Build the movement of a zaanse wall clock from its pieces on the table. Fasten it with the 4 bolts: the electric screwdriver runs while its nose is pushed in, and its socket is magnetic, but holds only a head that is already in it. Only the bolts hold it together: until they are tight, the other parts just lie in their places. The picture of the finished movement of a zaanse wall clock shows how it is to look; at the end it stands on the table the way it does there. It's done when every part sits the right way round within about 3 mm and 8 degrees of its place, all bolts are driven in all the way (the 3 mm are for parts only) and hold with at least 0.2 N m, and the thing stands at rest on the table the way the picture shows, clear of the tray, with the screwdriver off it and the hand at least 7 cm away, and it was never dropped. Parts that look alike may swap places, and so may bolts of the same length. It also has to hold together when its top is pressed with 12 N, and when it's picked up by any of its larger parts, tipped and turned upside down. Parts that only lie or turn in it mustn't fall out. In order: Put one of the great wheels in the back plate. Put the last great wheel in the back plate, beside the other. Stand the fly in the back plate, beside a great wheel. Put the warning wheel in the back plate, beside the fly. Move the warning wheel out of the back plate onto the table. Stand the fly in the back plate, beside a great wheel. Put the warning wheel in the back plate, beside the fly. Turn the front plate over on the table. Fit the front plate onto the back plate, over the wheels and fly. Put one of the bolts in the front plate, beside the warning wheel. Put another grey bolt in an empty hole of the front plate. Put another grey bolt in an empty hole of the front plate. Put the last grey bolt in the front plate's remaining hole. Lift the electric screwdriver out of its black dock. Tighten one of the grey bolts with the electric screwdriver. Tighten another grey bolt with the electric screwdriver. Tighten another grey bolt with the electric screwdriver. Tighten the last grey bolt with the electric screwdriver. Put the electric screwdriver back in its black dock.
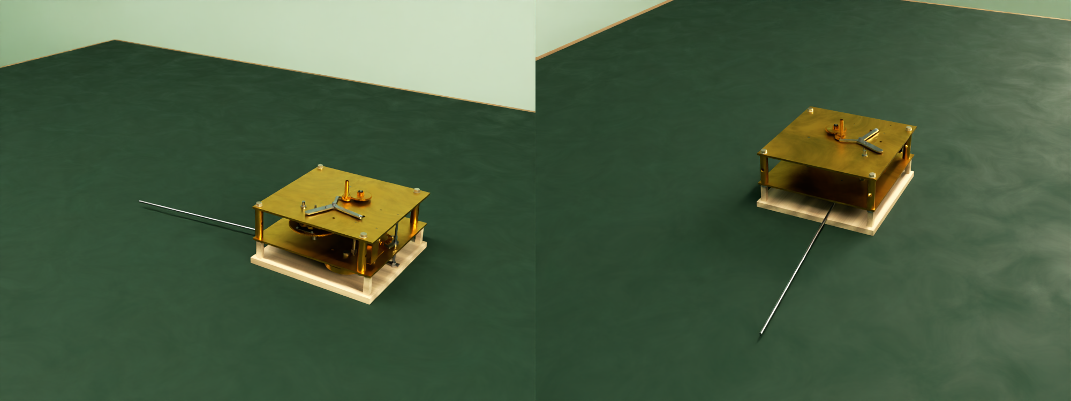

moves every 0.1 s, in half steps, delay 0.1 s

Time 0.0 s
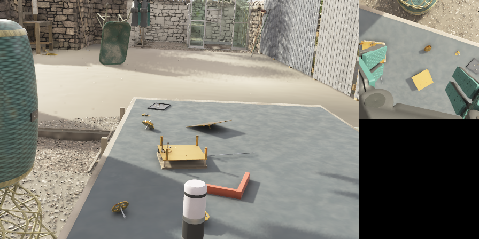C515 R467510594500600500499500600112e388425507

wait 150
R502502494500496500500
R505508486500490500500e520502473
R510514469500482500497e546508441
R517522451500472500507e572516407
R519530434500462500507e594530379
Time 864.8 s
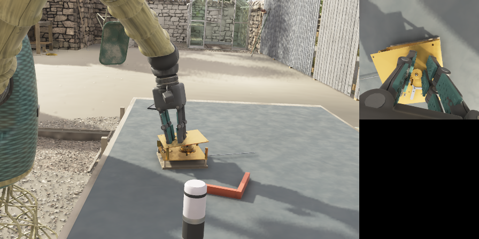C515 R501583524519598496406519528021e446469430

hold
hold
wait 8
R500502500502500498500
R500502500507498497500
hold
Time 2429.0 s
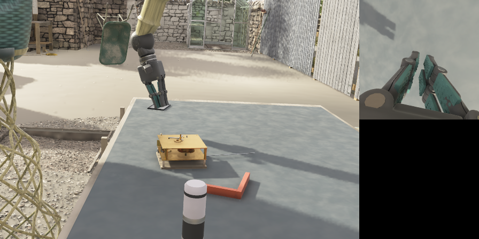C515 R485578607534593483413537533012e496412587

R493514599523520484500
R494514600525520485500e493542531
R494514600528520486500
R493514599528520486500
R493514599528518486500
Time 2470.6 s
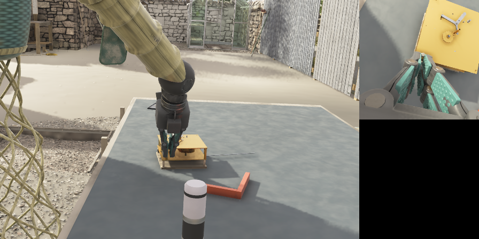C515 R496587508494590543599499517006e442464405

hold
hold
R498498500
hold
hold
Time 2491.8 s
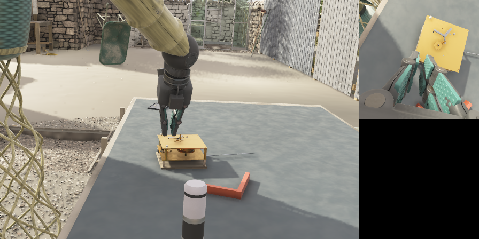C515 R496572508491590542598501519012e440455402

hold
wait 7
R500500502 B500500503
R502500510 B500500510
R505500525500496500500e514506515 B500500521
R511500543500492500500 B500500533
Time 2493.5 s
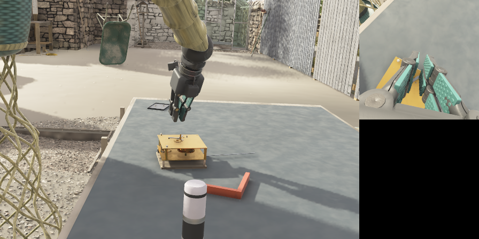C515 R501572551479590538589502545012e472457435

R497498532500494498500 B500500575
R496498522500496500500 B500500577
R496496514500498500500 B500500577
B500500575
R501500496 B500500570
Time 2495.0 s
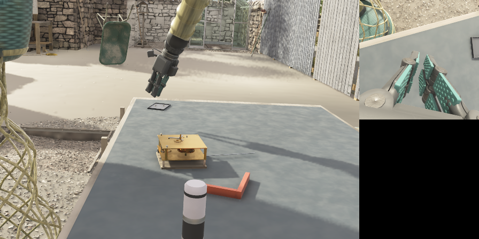C515 R478571631463590523555501583012e514455517

R504500493e500504488
R500500500500500500500
hold
R502496501
hold
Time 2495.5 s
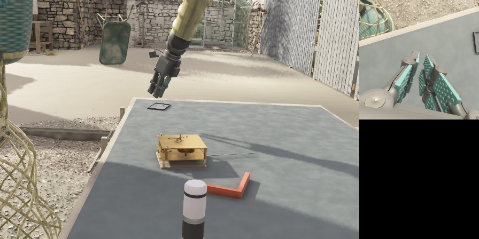C515 R480572628464590524557501582012e514455513

hold
hold
hold
hold
hold
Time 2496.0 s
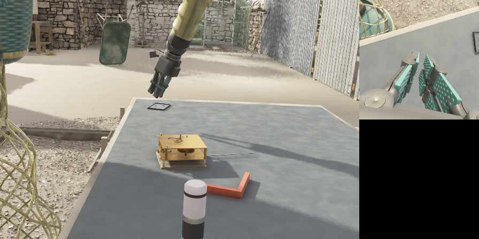C515 R480572628464590524557501582012e514456513

hold
hold
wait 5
R499500506504494498500
R498502515509486496500
R497506527514476492500
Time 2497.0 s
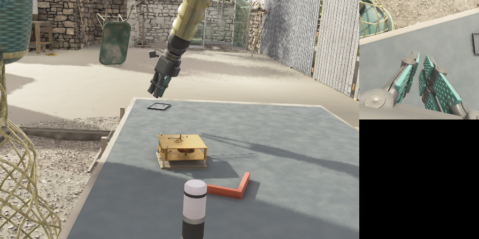C515 R480572629464590524554499584012e514456514

R497510538520468491500
R495514549526458488500e498544518
R497516554528452485500
R495514556531452481500e495548523
R497512557533452481500
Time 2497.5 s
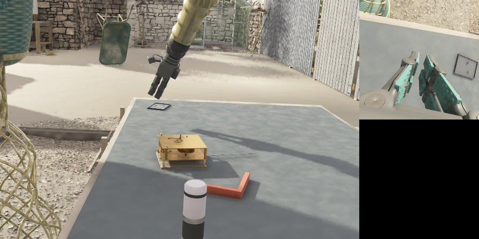C515 R479575641463588530518475595012e514465519

R495516556531452481500
R494516558532452480500e491548525
R494516558533452478500
R495514556533454478500
R495512556531454477500e490546524
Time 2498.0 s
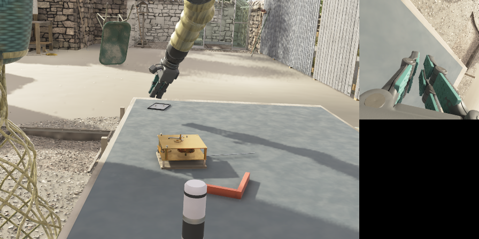C515 R478579657463584539468449580012e511477526

R497514554531454477500
R495516556532454475500
R497514557533456474500
R494516558531456472500e479546529
R499514558531456472500
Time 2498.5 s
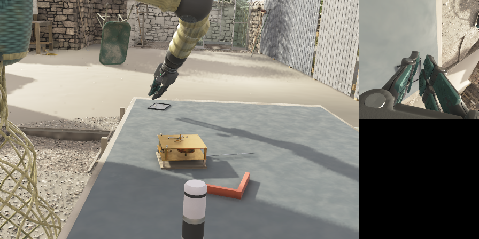C515 R477583673463580547428443540012e508490534

R495514556532458471500
R494516555531458470500e479542529
R493514557532458468500
R495514556532458468500
R497514557532460468500
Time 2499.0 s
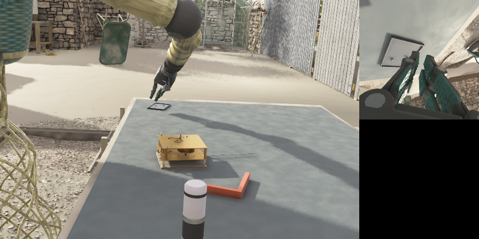C515 R476587689463575555408462489012e501502543

R497514557532462468500e470544533
R497514550528466470500
R496512540523472474500
R498506529517480480500
R497504519511488486500
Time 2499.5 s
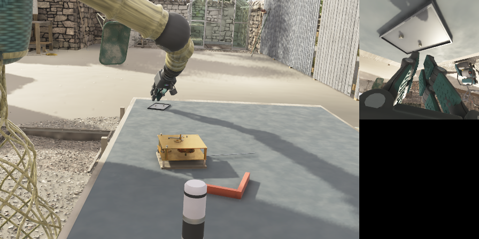C515 R475591702463570561412494453012e494512552

R499502509e493510503
R499500502501498498500
R500500500
hold
hold
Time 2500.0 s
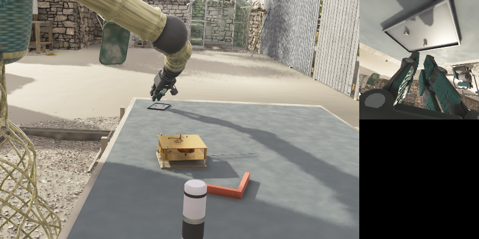C515 R475591704464570562414500449012e492514553

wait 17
R500502500
R500506500500502500503
R499512502500504500503
R497514501500504500495
R498516499501504498500
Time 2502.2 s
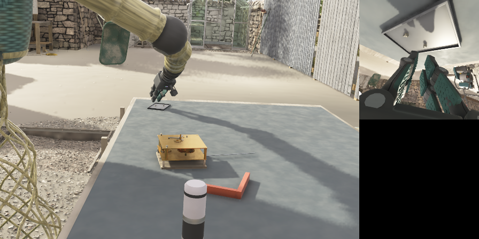C515 R475592704464570562413499451015e492515554

R498516499501504498500
R500512500500504500500
R500506500
hold
hold
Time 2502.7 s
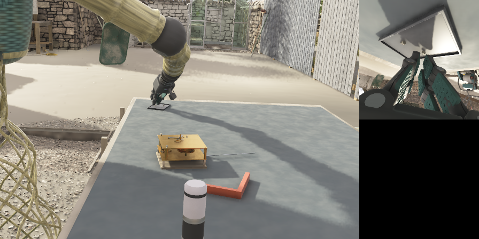C515 R475596704467570564411500454010e491516554

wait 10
R500502500
hold
R500502500
R499502502
R497502501
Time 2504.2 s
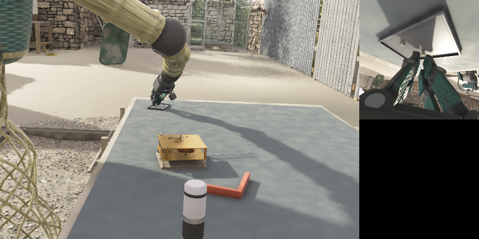C515 R475596704467570564411500454010e491516554

R498502499
R500502500
R500504500
hold
R500502500
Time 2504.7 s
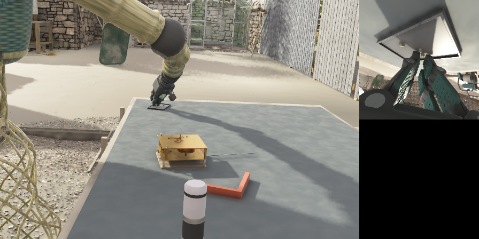C515 R475597704467570564411500454010e491516554

R500500500
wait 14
R500502500
hold
hold
hold
hold
hold
hold
hold
hold
hold
hold
hold
R500502500500502500500
R499500502
R498500503497502501500
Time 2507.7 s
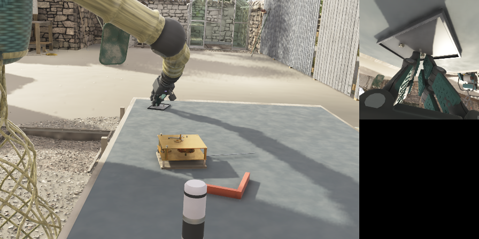C515 R475597704467569564411500454010e491516554

hold
hold
hold
hold
hold
hold
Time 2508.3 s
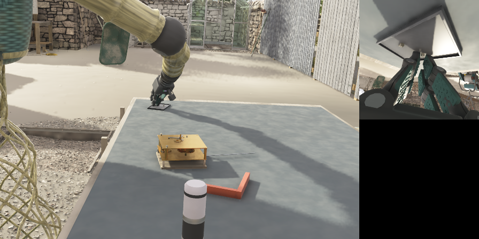C515 R475597704467570563411499455010e491516555

hold
hold
hold
hold
hold
R500500500500500500490
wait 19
R500496500
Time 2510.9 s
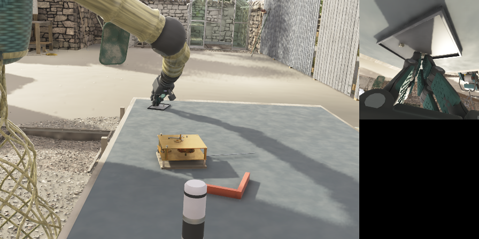C515 R475597704467570563411499455006e491516555

R500492500
R503484492498500499500
R504478482496500500500
R512476462489500498500
R515478443483502497500e535452467
